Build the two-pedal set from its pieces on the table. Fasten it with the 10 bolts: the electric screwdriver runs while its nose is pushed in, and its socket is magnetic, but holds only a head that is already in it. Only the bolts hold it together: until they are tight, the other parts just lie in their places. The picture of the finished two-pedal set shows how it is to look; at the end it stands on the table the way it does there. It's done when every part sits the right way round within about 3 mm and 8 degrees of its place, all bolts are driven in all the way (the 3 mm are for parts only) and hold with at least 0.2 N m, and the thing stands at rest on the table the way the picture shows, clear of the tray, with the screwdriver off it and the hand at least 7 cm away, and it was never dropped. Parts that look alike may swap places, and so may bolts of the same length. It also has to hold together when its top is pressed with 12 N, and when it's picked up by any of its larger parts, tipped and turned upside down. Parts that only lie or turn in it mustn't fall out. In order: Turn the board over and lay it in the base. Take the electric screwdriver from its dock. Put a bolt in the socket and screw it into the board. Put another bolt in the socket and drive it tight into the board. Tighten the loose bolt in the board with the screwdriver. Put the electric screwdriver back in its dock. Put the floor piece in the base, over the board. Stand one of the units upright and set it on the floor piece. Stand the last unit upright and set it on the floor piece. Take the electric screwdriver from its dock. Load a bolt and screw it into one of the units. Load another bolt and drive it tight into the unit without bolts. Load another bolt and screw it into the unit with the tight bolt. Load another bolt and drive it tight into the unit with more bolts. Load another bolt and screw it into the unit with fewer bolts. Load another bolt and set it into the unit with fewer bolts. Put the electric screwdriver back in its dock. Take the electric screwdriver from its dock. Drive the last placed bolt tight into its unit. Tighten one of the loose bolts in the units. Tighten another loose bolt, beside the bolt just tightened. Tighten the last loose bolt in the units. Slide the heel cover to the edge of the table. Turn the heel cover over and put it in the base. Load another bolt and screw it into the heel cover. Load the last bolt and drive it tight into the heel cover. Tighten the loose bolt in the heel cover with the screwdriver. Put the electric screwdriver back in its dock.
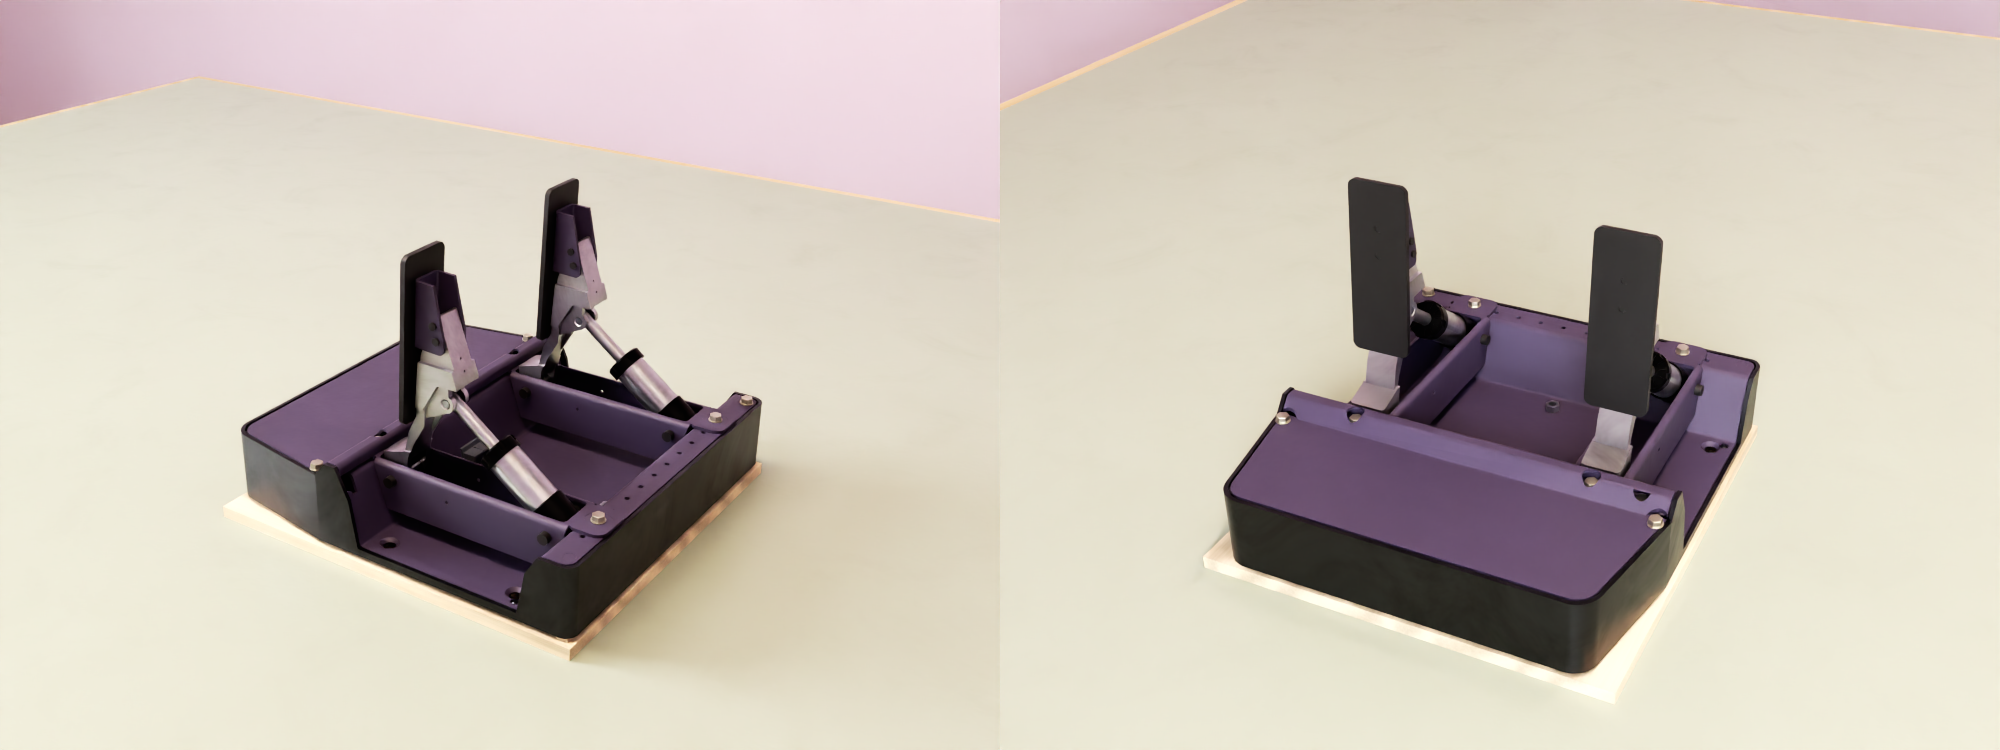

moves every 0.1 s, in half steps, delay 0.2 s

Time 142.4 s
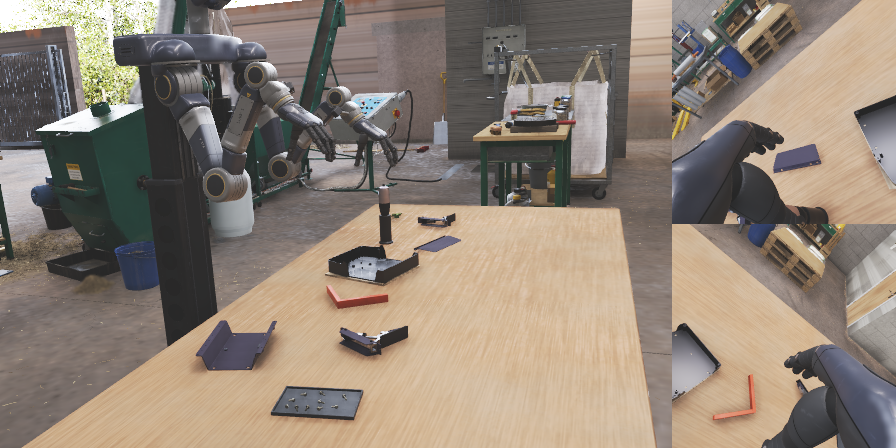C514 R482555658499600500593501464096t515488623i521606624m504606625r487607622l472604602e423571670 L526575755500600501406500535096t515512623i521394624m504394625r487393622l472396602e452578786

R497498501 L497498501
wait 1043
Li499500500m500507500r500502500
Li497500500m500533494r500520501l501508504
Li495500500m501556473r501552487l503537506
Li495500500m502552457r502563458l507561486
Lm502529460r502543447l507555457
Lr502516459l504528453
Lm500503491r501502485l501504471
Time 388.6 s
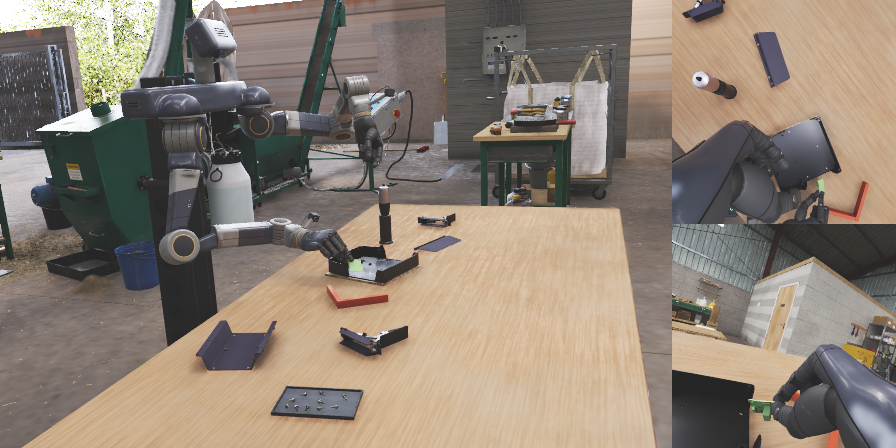C514 R502629675569567473538435434000t516539623i517550625m507545563r490543556l478542551e388611666 L523568723486561422459425448013t515473625i515433625m506456574r490460566l479461559e502549817

R507458515474490531500
R509454516471490536500
R507452515469490536500
R504460514470490532500e522514548
R501468509475490529500e540502495
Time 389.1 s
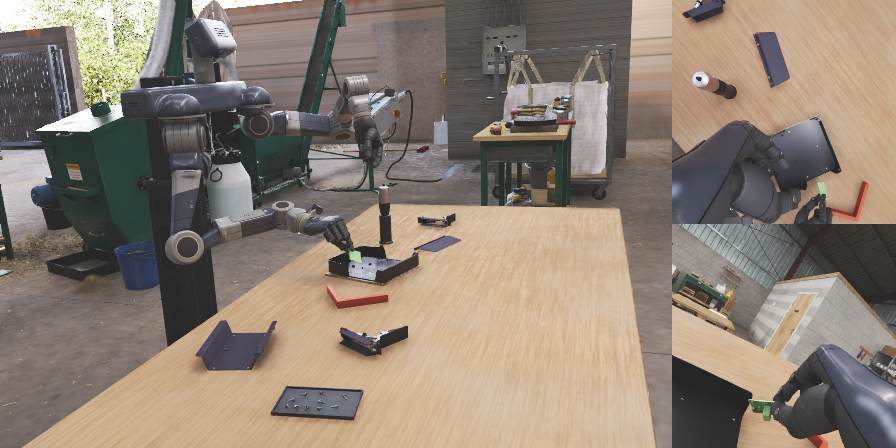C514 R504621678554576464557435449000t516539623i517550625m507545563r490543556l478542551e391614673 L523568723486561422459425448013t515473625i515433625m506456574r490460566l479461559e502549817

R502470507478492526500
R505464510476490528500
R506462515472488531500
R505462516472488533500
R504466518471486534500
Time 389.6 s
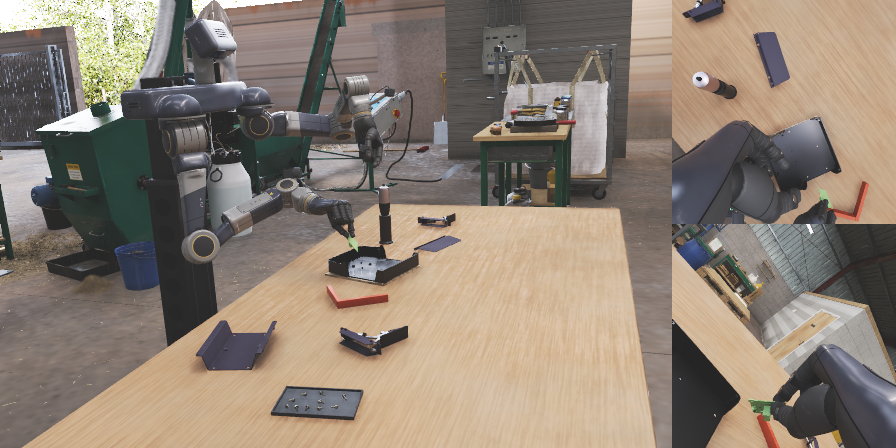C514 R505611681534578447580446473000t516539623i517550625m507545563r490543556l478542551e407612671 L523568723486561422459425448013t515473625i515433625m506456574r490460566l479461559e502549816

R505468516469484534500
R506470515469482534500
R506472515471482536500
R506474515471480536500
R503478516469478534500
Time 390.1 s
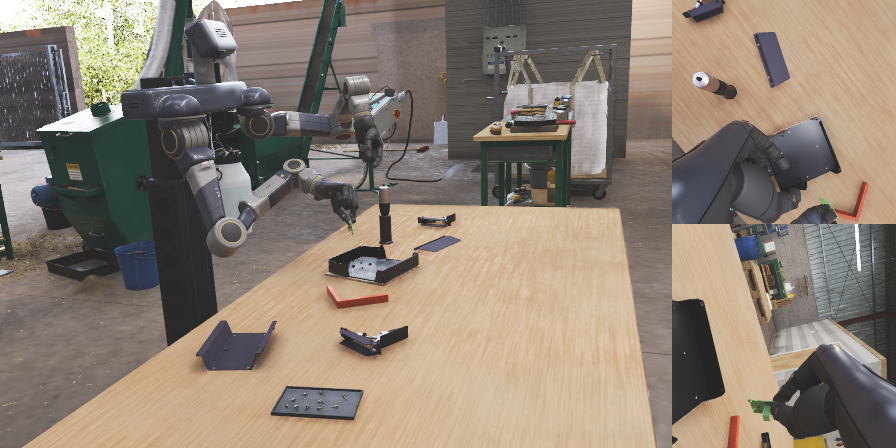C514 R506603684521570432595468496000t516539623i517550625m507545563r490543556l478542551e422606666 L523568723486561422459425448013t515473625i515433625m506456574r490460566l479461559e502549817

R503480516469478534500
R503478516471480534500t502511496
R504478514474480533500e547460497
R502478513474480533500
R501478511471480534500
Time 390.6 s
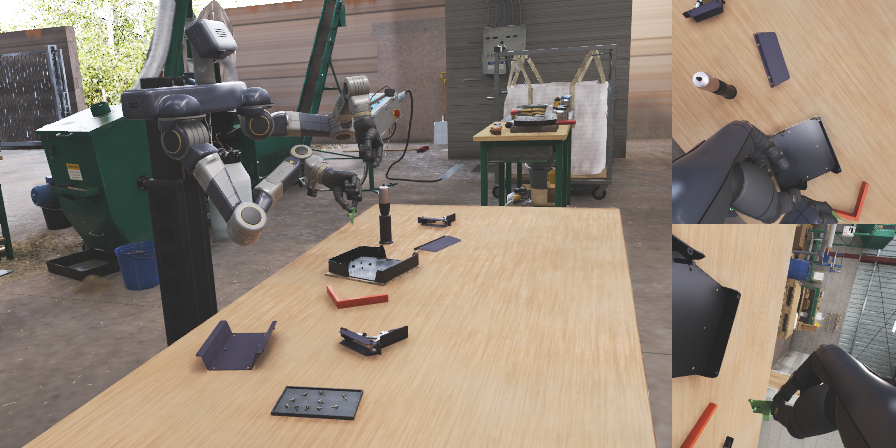C514 R507596688515553417598503520000t516539623i517550625m507545563r490543556l478542551e436597665 L523568723486561422459425448013t515473625i515433625m506456574r490460566l479461559e502549817

R500478513472478533500
R499478515472478533500
R499480515472478533500
R499482515474478531500
R500484513475476529500
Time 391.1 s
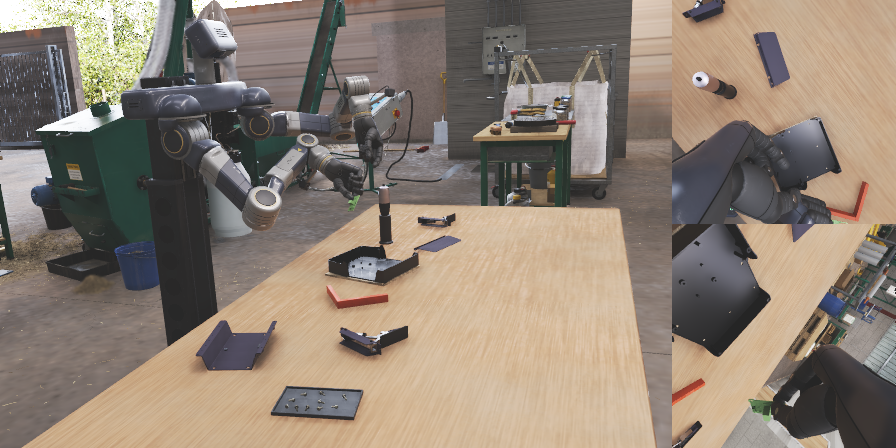C514 R508589692520532408584543533000t516539623i517550625m507545563r490543556l478542551e448585666 L523568723486561422459425448013t515473625i515433625m506456574r490460566l479461559e502549817

R502484513475474529500e525460496
R501482511475472529500
R499482510475470529500
R499484510475468529500
R499486510475468529500
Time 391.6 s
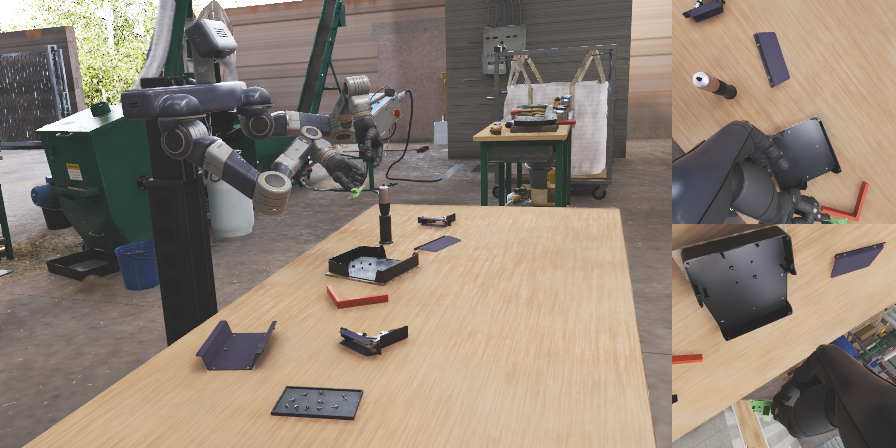C514 R509584695534518408561570536000t516540623i517550625m507545563r490543556l478542551e454578666 L523568723486561422459425448013t515473625i515433625m506456574r490460566l479461559e502549817

R499486508476468528500
R499484508478468528500
R499484508478470528500
R499484508476468528500
R499484510476468528500
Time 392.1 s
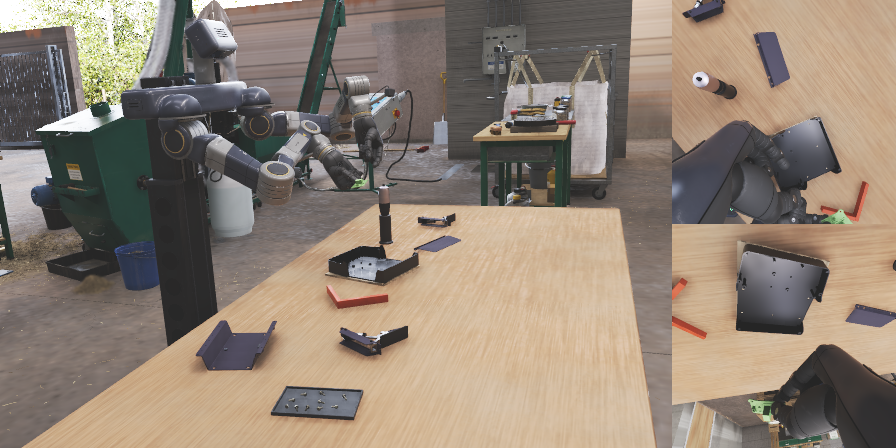C514 R511580698557510419528591531000t516540623i517550625m507545563r490543556l478542551e457571665 L523568723486561422459425448013t515473625i515433625m506456574r490460566l479461559e502549817

R497484508478470528500e509464493
R499484508478468528500e510450489
R501486509478468526500e510434484
R499488508478468526500e508426482
R500490506478466526500e504424482
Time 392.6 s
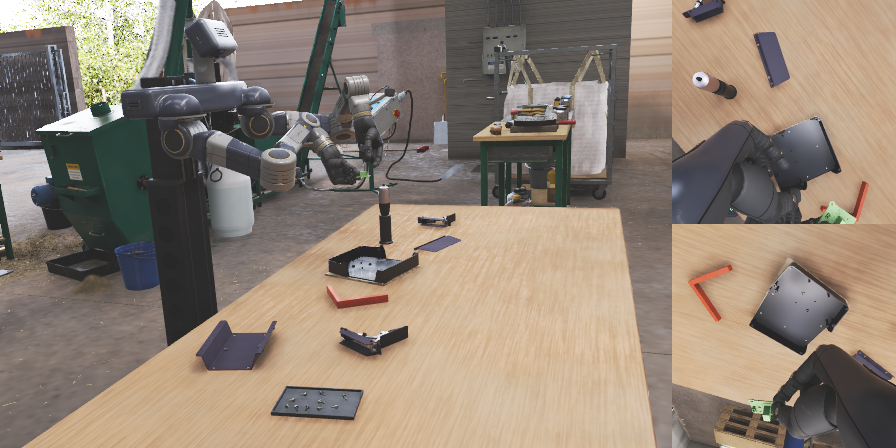C514 R512576701577511437496599512000t516540623i517550625m507545563r490543556l478542551e459561663 L523568723486561422459425448013t515473625i515433625m506456574r490460566l479461559e502549817

R500494506479464524500e498424482
R500494506479464524500e494422485
R498496506479464524500e491430489 Le501502498
R500498506481462523500
R502500507481460523500t503511496
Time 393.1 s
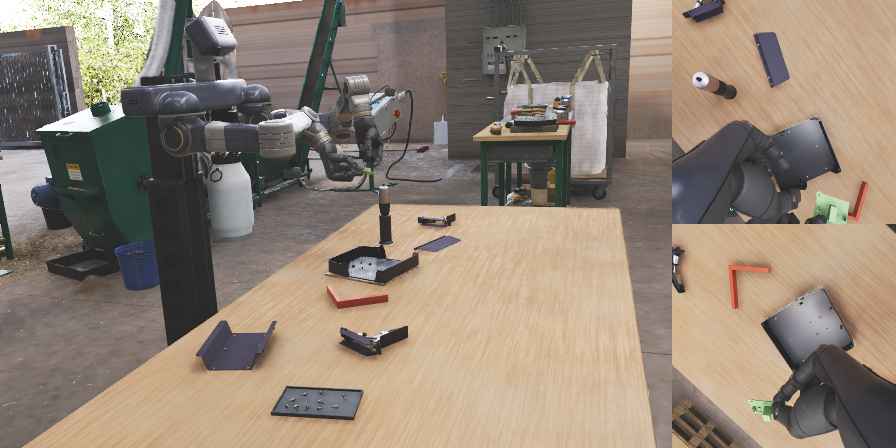C514 R513574705590520461473595486000t516540623i517550625m507545563r490543556l478542551e460540659 L523568723486561422459425448013t515473625i515433625m506456574r490460566l479461559e502548817

R504498508481460523500 L499496497
R502502505480460523500
R502502505480460521500
R502500507482462521500
R504500508481462523500
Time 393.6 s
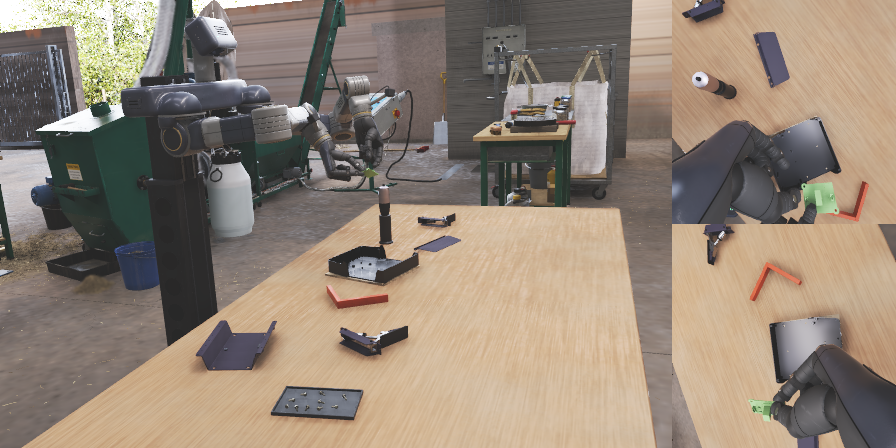C514 R514575708593536491464583457000t516540623i517550625m507545563r490543556l478542551e458532656 L523568723486561422459425448013t515473625i515433625m506456574r490460566l479461559e502549817

R504500506483468518500
R502500505487476513500
R499500502493486508500
hold
hold
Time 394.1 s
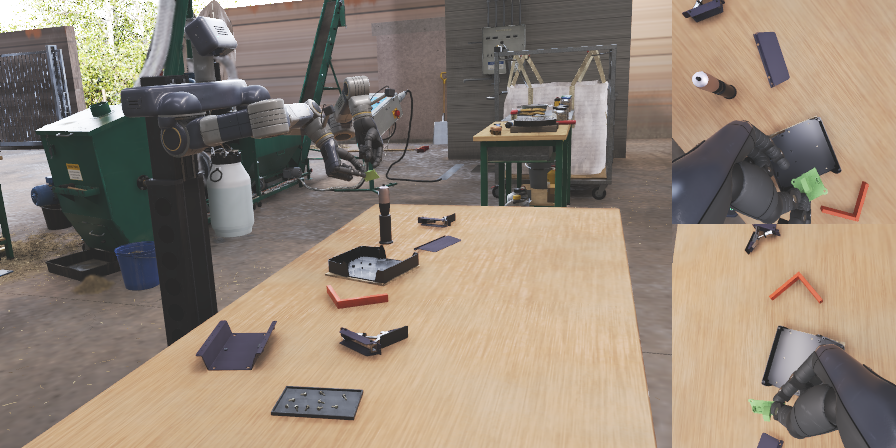C514 R515576710585552512468568434000t516540623i517550625m507545563r490543556l478542551e456529654 L523568723486561422459425448013t515473625i515433625m506456574r490460566l479461559e502549817

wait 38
Rt502511496
hold
hold
hold
hold
hold
hold
hold
hold
hold
hold
hold
hold
hold
hold
hold
hold
hold
hold
hold
hold
hold
hold
hold
hold
hold
hold
hold
hold
hold
hold
hold
hold
L496504494502500501500
L494512485
L492520474504500499500
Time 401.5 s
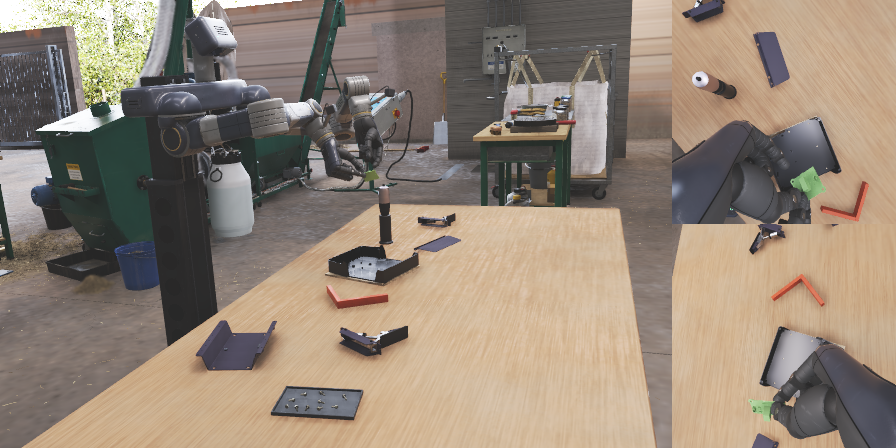C514 R515577710584553513469567432000t516540623i517550625m507545563r490543556l478542551e456529654 L523568723486561422459425448013t515473625i515433625m506456574r490460566l479461559e502549817

Rt503511496 L490526467506500500500
L490524469506500502500
L491518478
R497498501 L492510487
L494504492
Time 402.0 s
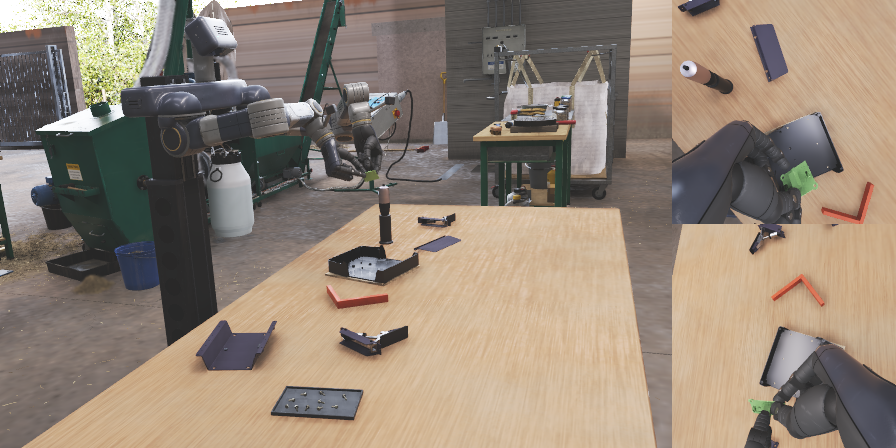C514 R515577710584553513469567432000t516540623i517550625m507545563r490543556l478542551e456529654 L521575716485564425460427445013t515473625i515433625m506456574r490460566l479461559e504550809

L495502496
Ri501493497
Rt503510496 Lt500501500
hold
hold
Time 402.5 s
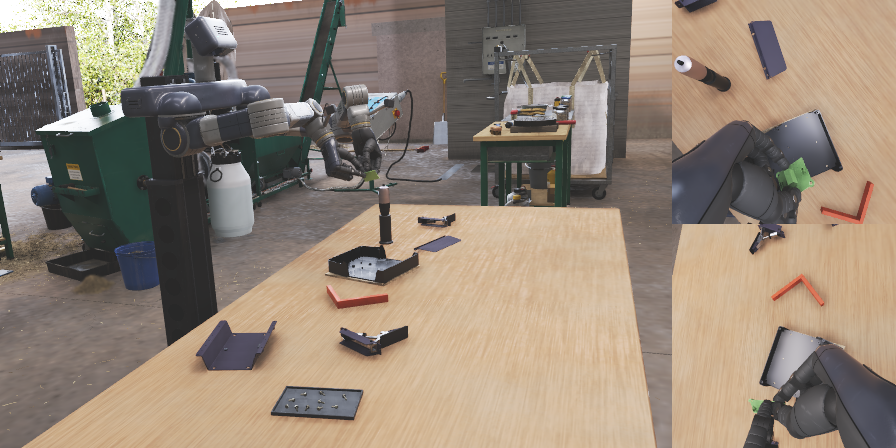C514 R515577710584553513469567432000t516540623i517550625m507545563r490543556l478542551e456529654 L521576715485564425460427445013t515473625i515433625m506456574r490460566l479461559e504551809

Ri501494498
hold
hold
Rt502510497 Lt499494500i500505500
hold
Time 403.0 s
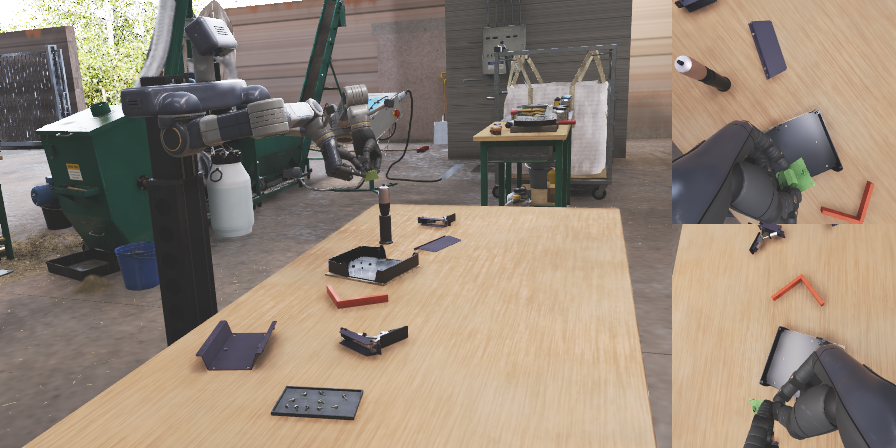C514 R515577710584553513469567432000t516540623i517549625m507545563r490543556l478542551e456529654 L521576715485564425460427445014t515473625i515433625m506456574r490460566l479461559e504551809

Li500505500
Lt500494500i500503500
Ri501493497 Lt500493500i500501500
hold
Lt499496499i500504499
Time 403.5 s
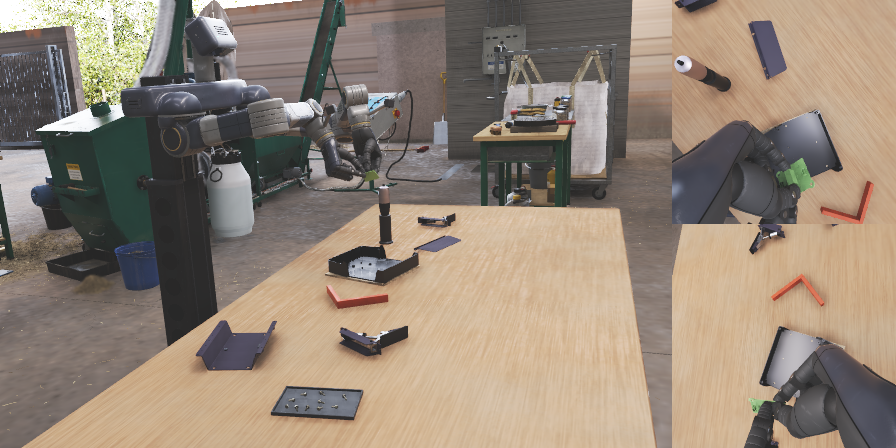C514 R515577710584553513469567432000t515540623i517550625m507545563r490543556l478542551e456529654 L521576715485564425460427445007t516469625i515437626m506456574r490460566l479461559e504551809

Lt499493497i501509497m500500498r500500498l500500499
Lt500492497i502511497m500500497r500500497l500500497
Rt503510496 Lt500491497m500500497
Lm500500497r500500497
Lm500500497r500500497l501499498
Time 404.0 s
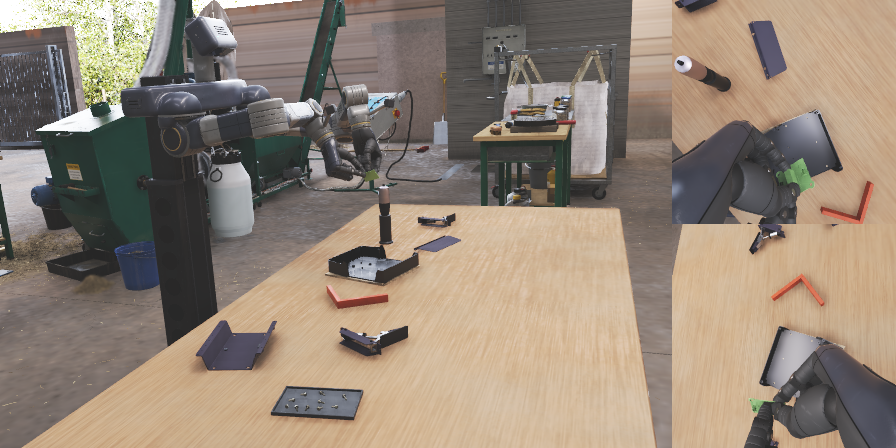C514 R515577710584553514469567432000t515540623i517549625m507545563r490543556l478542551e456529654 L521576715485564425460427445005t516467625i516439625m506456572r490460563l479461557e504551809

Ri501494498 Lm500500497l501499498
Lm500500497r500500497l500499498
Lm500500497l500500498
Lm500500497r500499498l500500498
Lm500500497r500499498l500499498
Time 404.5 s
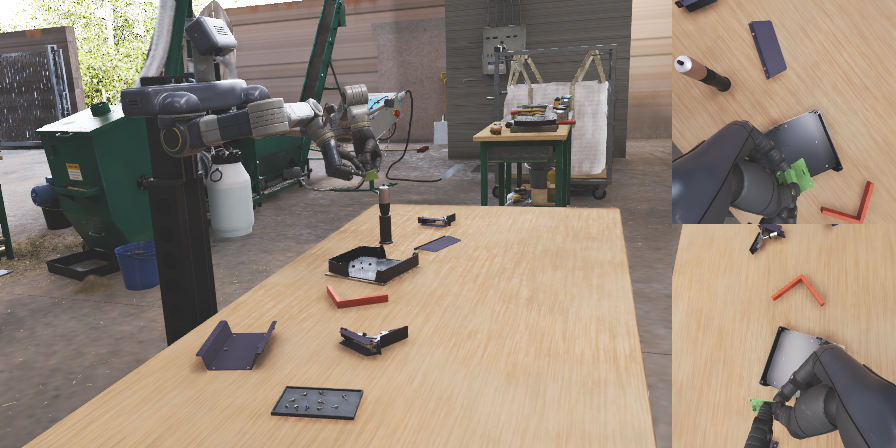C514 R515577710584553514469567432000t515540623i517549625m507545563r490543556l478542551e456529654 L521576715485564425460427445005t516467625i516439625m507456567r490460560l479460554e504551809

hold
Lr500499499
hold
Rt504510497
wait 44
Li501508498
hold
hold
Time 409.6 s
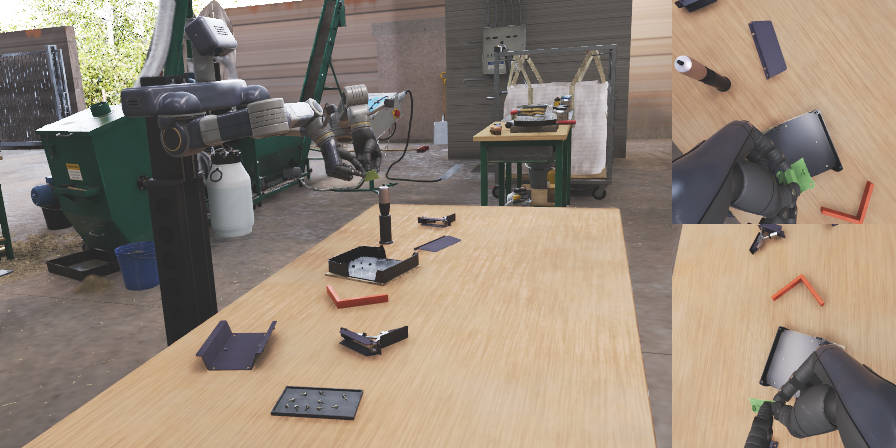C514 R515577710584553514469567432000t515540623i517550625m507545563r490543556l478542551e456529654 L521576715485564425460427445005t516467625i516439625m507456564r490458558l479459552e504551809

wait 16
Rt503507497i501495498
Rt501502500i500499500
Rt500499500i500501500
Rt500498500i499503501
Rt500497500i499504501
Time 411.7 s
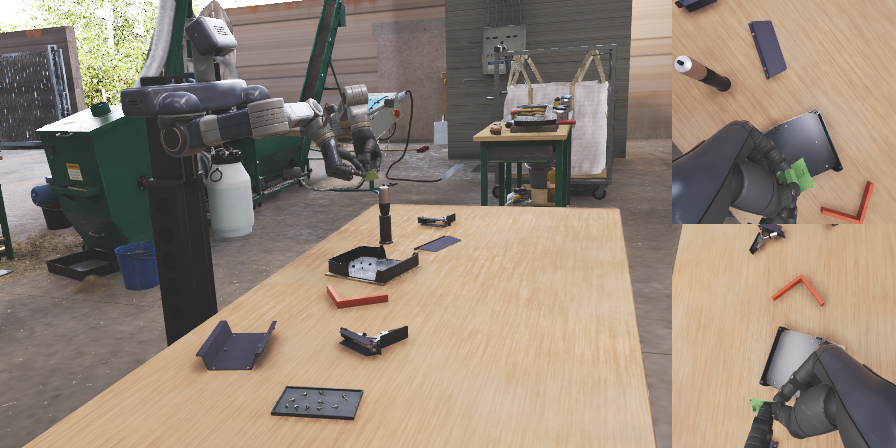C514 R515577710584553513469567432000t515539624i517550625m507545563r490543556l478542551e456529654 L521576715485564425460427445005t516467625i516438626m507456564r490458558l479459552e504551809

Rt501497500
Rt501497500
Rt501496500
Rt501492501i499506501m500500502r500499501l500499501
Rt502489502i499509500m500499505r500497503
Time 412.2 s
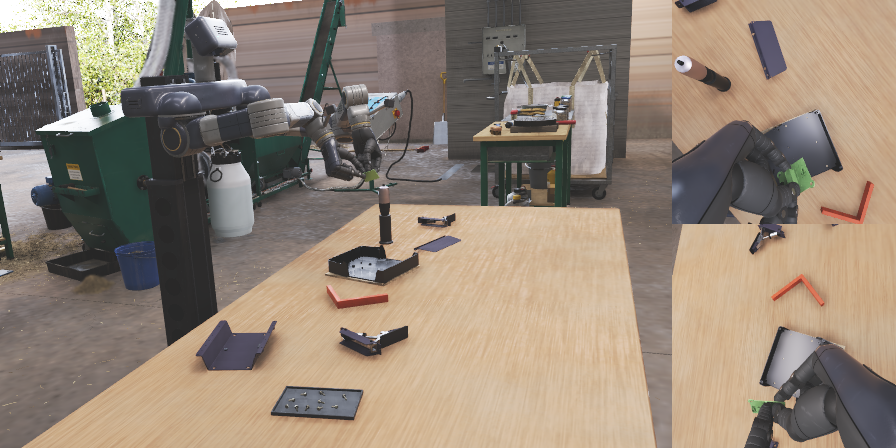C514 R515577710584553513469567432000t514538623i516552626m507545563r490543556l478542551e456529654 L521576715485564425460427445004t516467625i516438626m507456564r490458558l479459552e504551809

Rt502488502m500500506r500498506l500499504
Rt502489502m500500506l500499503
Rt502490501i500502499m500500502r500500503l501499506
Rm500500502r500500502
R496496499t501499501m499499504r500500505l501499505
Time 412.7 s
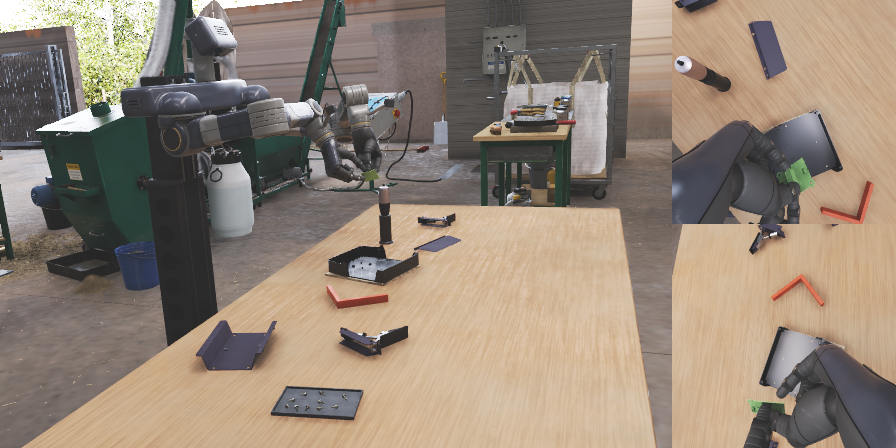C514 R515577710584553513469567432009t515528624i516560626m507544570r490540562l478540555e456529654 L521575715485564425460427445004t517466625i516438626m507456564r490458558l479459552e504551809

R486492497t501507500i501497499m500499503r500500503l500500502
R474484495t501511498i501495498m500500499r500501499l500500498
R460476493t500503500i499504500m500500501r500500501l500500501
R454472493t500498500i499507501l500500501 L498498499
R460474495r500500502
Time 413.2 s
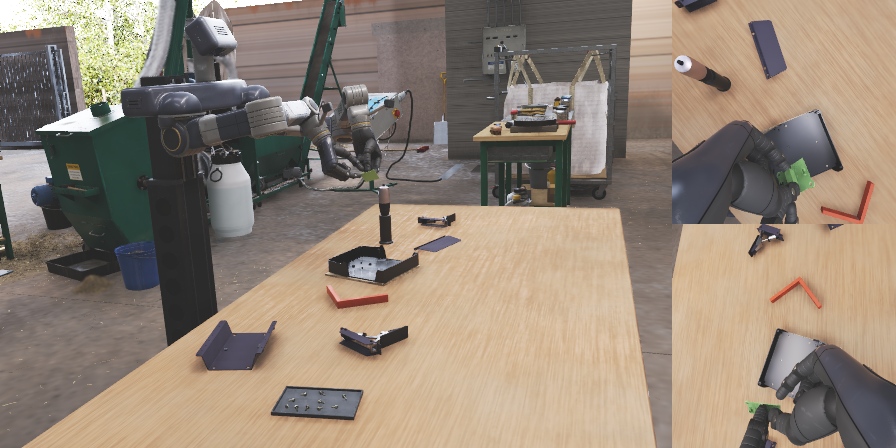C514 R512574710584553514469567432001t516533623i517556624m507544572r490541564l479539558e455528653 L521576715485564425460427445004t516466625i516438626m507456564r490458558l479459552e504551809

R470480494i499503501r500500501 Li501509497
R484490497
hold
hold
hold
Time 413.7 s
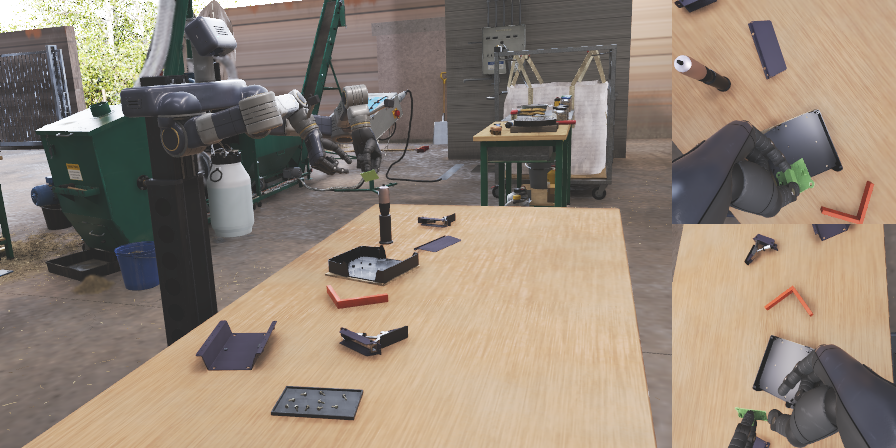C514 R504569708584553514469567432009t515530624i515564626m506544574r490540566l479539560e453525650 L521576714485564425460427445004t516466625i515438625m507456564r490458558l479459552e504551809

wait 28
Lt501492498
hold
hold
hold
hold
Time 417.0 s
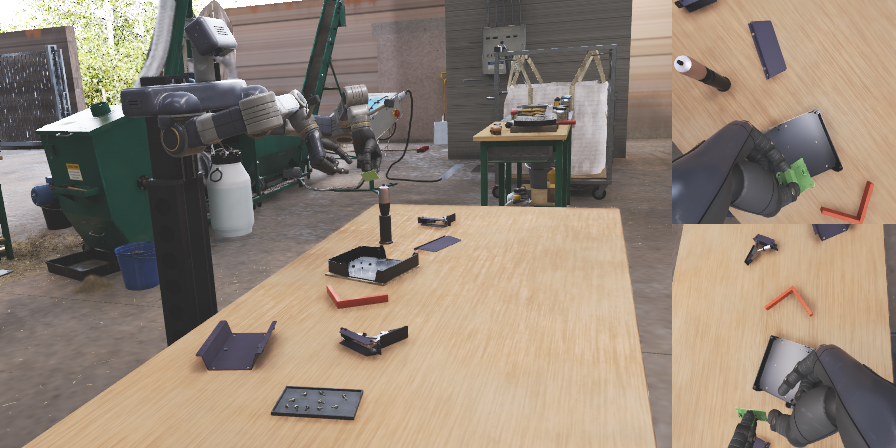C514 R504569708584553514469567432009t515530624i515564626m506543574r490540566l479539560e453525650 L521576715485564425460427445004t516467625i515438625m507456564r490458558l479459552e504551809

hold
hold
hold
hold
hold
hold
hold
hold
hold
Lt500491498
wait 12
R491500495505506498500e495490496 L496502499501504498500
R484502490512518496500e489478494 L496508499502510494500
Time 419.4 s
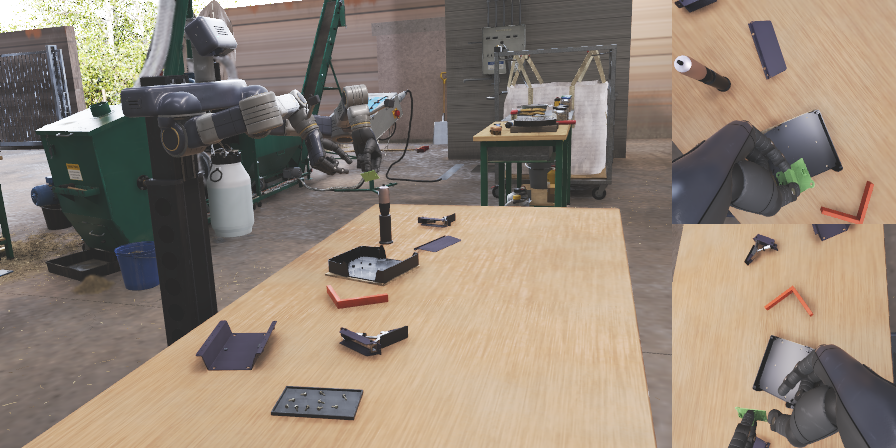C514 R504569708584553514469567432009t515530624i515564626m506543574r490540566l479539560e453525650 L521576715485564425460427445004t516467625i515438625m507456564r490458558l479459552e504551809

R479506482519532494500 L494514498506516489500
R473508474526544492500e487510483 L492520497506522487500
R471508469529550489500 L494520494507524486500
R471508469529552489500 L494522494509524486500e501494496
R473510469531552490500e481502476 L492520493508524488500
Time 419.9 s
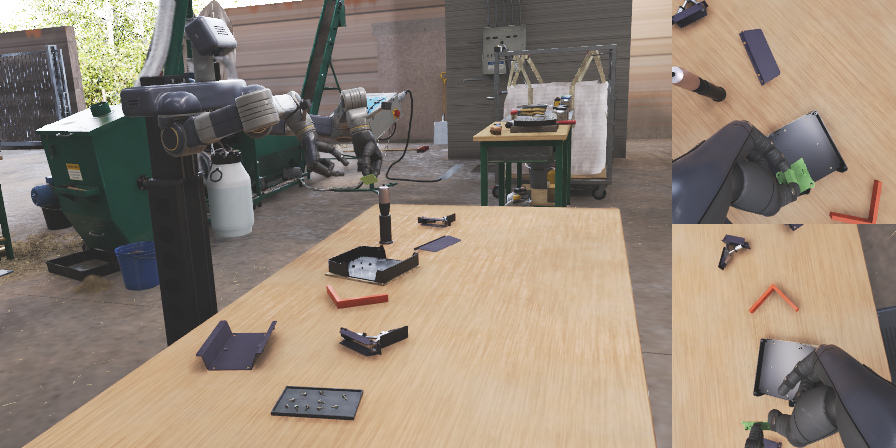C514 R500571703588547498457578455009t515530624i515564626m506543574r490540566l479539560e450524647 L520580714480568430447432449004t516467625i515438625m507456564r490458558l479459552e504551808

R473510469532552488500e476494477 L492522493506524487500
R472508471529552489500 L494522494507526486500
R474506472529552489500 L494522494508528484500
R474506470529552489500 L492524493510528484500
R475506468527554488500e473520474 L492526493510528484500
